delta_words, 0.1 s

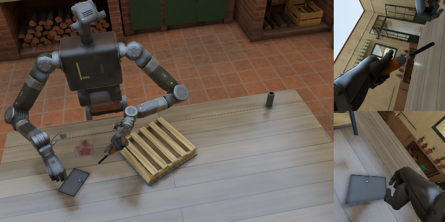R -560 1336 979, 0 100 1, 60 1 -80, 3, tips 18 34 107, 18 60 108, 6 44 74, -10 41 66, -22 39 59. L -258 1212 1004, 23 55 -80, 59 57 56, 0, tips 65 -96 79, 21 -30 70, 6 -28 60, -11 -27 53, -27 -36 65. Base. Camera 1415, -3 68 73, 100 4 0

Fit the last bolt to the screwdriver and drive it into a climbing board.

R right 17 up 1 away 4 tipaway 1 ccw 18 tipright 1 close 1t500500500i501500500m500500500r500500500l500500500 L up 1 tipaway 0t499500501i500501497m500498499r500499497l500500498 B500500500
